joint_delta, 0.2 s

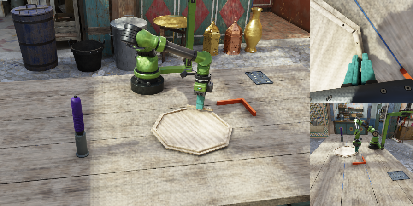R joints 26 61 82 123 -92 80 5, 282 194 798, 0 0 -100, -88 47 -1, 8. Camera 1481 -205 1527, -86 14 -50, 16 99 1

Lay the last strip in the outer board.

R499502497501498498502492
